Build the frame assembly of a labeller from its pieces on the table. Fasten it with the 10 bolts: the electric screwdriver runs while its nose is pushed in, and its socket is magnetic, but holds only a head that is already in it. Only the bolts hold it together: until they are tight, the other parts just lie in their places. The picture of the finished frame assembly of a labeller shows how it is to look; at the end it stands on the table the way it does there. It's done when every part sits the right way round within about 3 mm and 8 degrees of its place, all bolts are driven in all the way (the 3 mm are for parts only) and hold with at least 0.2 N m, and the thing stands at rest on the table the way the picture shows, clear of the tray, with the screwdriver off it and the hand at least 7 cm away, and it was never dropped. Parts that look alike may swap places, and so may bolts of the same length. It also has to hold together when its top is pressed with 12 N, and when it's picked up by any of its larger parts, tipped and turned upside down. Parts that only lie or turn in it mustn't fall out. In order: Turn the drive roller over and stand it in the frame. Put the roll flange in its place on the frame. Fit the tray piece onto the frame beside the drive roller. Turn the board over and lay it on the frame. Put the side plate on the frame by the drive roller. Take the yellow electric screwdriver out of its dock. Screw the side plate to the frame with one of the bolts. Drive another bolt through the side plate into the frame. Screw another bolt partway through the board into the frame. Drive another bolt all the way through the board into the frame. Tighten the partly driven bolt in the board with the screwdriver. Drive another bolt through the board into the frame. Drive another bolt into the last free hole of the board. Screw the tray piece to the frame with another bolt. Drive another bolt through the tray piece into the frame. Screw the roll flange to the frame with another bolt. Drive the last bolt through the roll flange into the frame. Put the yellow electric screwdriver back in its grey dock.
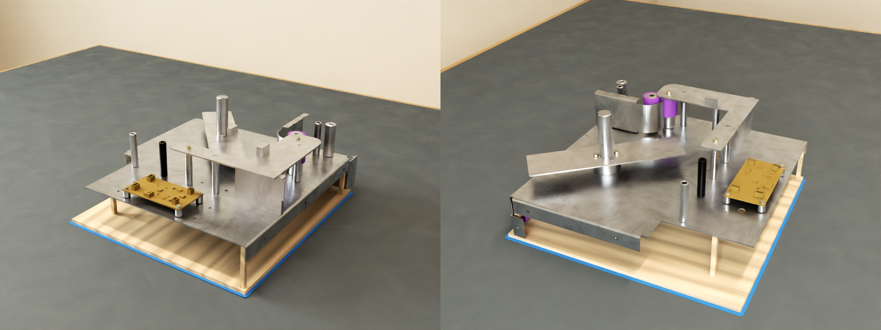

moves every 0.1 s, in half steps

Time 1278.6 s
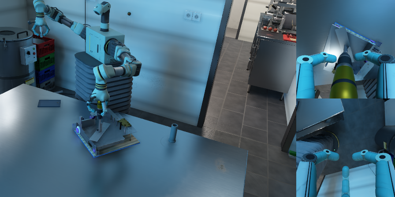C527 R311670797501600500467500594036t500474633i523513633m478513633e319639860 L456704589499600499400499502046t500532633i524481632m471488632e495656646

L508532498i505503501m501495501
Li499502500m503500500
Lt500499500i496501500
L510532497
L512532493497500495500
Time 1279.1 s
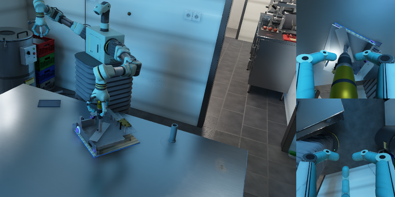C527 R311670797501600500467500594036t500474633i523513633m478513633e319639860 L456704589499600498400499502048t500532633i528484633m472484633e495656646

L513532491493500490500
hold
L512534496496498493500t500497500i495502500m504502500
hold
L510532497t500497500i495503500m504502500
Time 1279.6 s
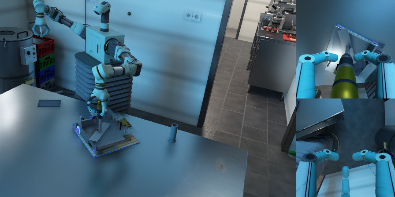C527 R311670797501600500467501594036t500474633i523513633m478513633e319639860 L456704588503600494400503502041t500529633i524486633m475485633e496656647

Li495503500m505503500
Lt500493500i495503500m505503500
Lt500494500i495503500m505503500
Li495503500m500500499
Lt500501499i499501499m502501498
Lt500494496i490506493m512507493
Lt500487491i481511485m521512486
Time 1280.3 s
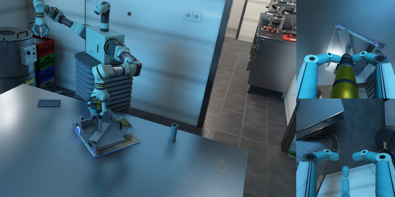C527 R311670797501600500467500594036t500474633i523513633m478513633e319639860 L456704588503600494400503501030t500523632i518490632m479488633e496656646

Lt500483489i477513480m525515480
L510532497m524514481
hold
L510534497
hold
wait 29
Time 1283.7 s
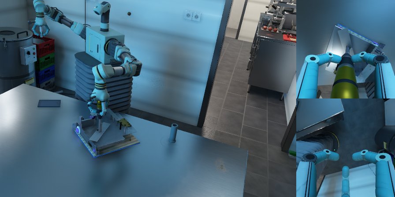C527 R311670797501600500467500594036t500474633i523513633m478513633e319639860 L456704588503600494400503501028t500523632i517490632m479488632e496656647

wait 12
L510530497
L510526497
L510516497
L510506497
L508494498
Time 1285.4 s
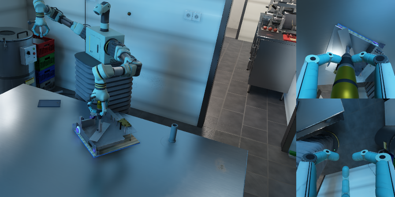C527 R311670797501600500467500594036t500474633i523513633m478513633e319639860 L457704587503600495400503501028t500523632i517491632m479488633e496656647

L508480498
L507462496i478512481
L504442495
L503410496
L498390501
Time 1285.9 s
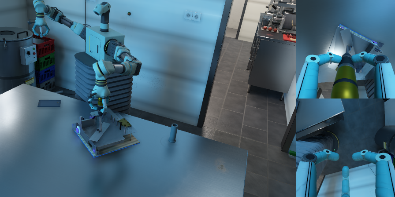C527 R312669796500600500467500594036t500474633i523513633m478513633e319639861 L458696586504600495400504501028t500523632i517491632m479489633e494652646

L499394503
L499414503e475446500
L499446503
hold
L502488504
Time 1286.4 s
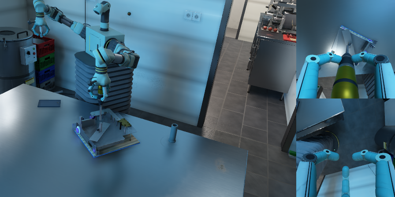C527 R312669796500600500467500594036t500474633i523513633m478513633e319639861 L457680586504600495400504501028t500523632i517491632m479489633e490643646

L502494504
hold
hold
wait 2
B500500501
B501496509
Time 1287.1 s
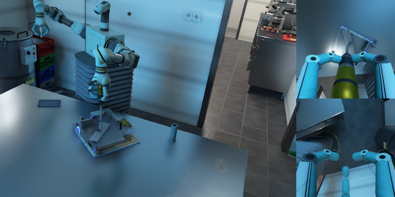C527 R312669796500600500467500594036t500474633i523513633m478513633e319639861 L458680586504600495400504501028t500523632i517491632m479489633e490643646

B503489524
B505481542
B507475556
B508471565
B509470568
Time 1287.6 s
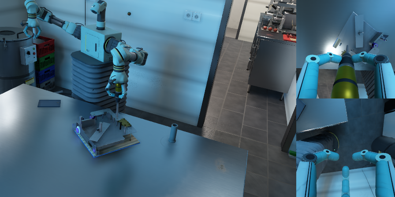C527 R302670782501600500453500588036t500474633i523513633m478513633e299639847 L479680597505600496401504486028t500523632i517491632m479489633e502643662

B508471566
B507474559
B506479548
B504486532
B502494514
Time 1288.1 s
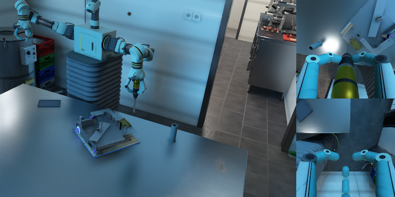C527 R293670762501600500436500577036t500474633i523513633m478513633e279639826 L503680615506600496406504466028t500523632i517491632m479489633e513643683

hold
Lm525513480
hold
hold
Li478512481
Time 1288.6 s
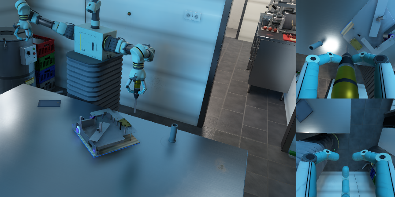C527 R294669762500600500436500577036t500474633i523513633m478513633e278639825 L504680615505600497406504467028t500523632i517491632m480488633e514643683

hold
hold
Lm524513480
hold
hold
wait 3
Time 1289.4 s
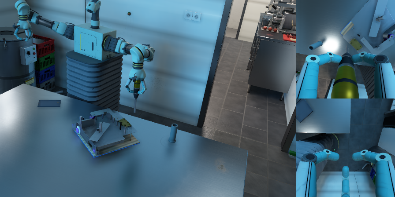C527 R294670762500600500436500577036t500474633i523513633m478513633e278639825 L504680615505600497406504467028t500523632i517491632m480488633e514643683

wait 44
L495494507500502500500
L484496513500504500500t500483488
L466500525500510500500
L439502539500518500500e515504510
L415506554501524502500
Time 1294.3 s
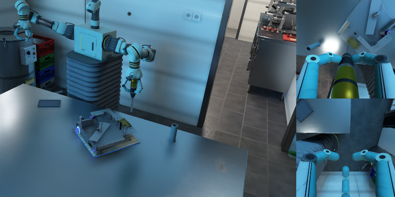C527 R294669762500600500436500577036t500474633i523513633m478513633e278639825 L497681619505600496404504473028t500523632i517491632m480488633e515644685

L400508564501530502500
L393510567501532502500
L390510569501534502500
L390512569504534503500
L390512569504534503500i479513482
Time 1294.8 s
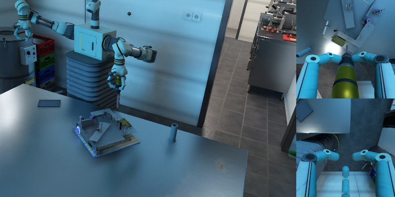C527 R294670762500600500436500577036t500474633i523513633m478513633e278639825 L474684632504600496400504497028t500523632i517491632m480488633e517646686

L390512569504532503500
L389512567501532502500
L389514567501532502500
L390520569501534502500
L391526568502534504500i478511482m523515480
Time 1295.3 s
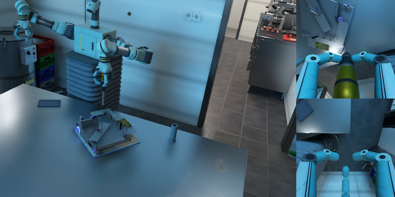C527 R294670762500600500436500577036t500474633i523513633m478513633e278639825 L453688645502600496402503518028t500523632i518492632m481487633e511647681

L394530569502534504500
L395532566502532504500
L393532567499532503500
L393532567499532503500
L395530566499532503500m523516480
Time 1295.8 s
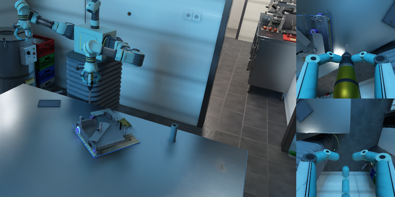C527 R294670762500600500436500577036t500474633i523513633m478513633e278639825 L428696660500600496410502543028t500523632i518492632m480487633e498649673

L395530566501532502500
L395530566501532502500
L395532566501532502500
L395532566499532503500
L395532566499532503500
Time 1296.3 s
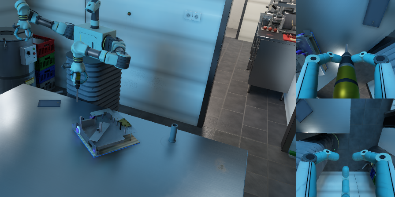C527 R293670762500600500436500577036t500474633i523513633m478513633e278639825 L408703672499600496421501561028t500523632i518492632m480487633e478653666

L395532566499532503500m522516480
L394532565499532503500i478511482
L394530565499532503500
L394530565499532503500
L398530565499532503500e382526512
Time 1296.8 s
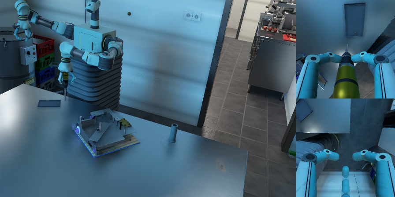C527 R293670762501600500436500577036t500474633i523513633m478513633e278639825 L382711687497600496439501579028t500523632i517492632m480488633e453656664

L411526558499528503500
L433520544499522503500
L457510529501514502500m522516480
hold
L495500507
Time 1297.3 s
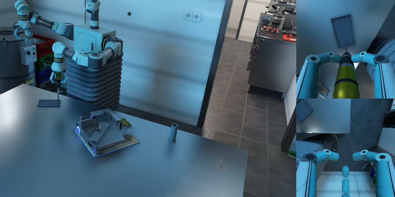C527 R293670762501600500436500577036t500474633i523513633m478513633e278639825 L370715694495600497450501586028t500523632i517491632m480488633e437660667

hold
Lm522517480
hold
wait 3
Li479510482
hold
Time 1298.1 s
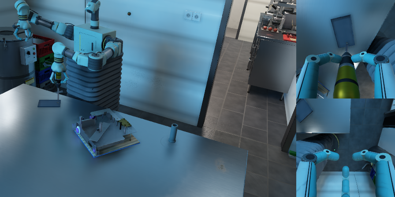C527 R293670762501600500436500577036t500474633i523513633m478513633e278639825 L370715695495600497450500586028t500524632i517491632m480488633e437660667

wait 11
Lm522517480
hold
hold
hold
hold
hold
hold
hold
Lm522518480
hold
hold
Li479511483
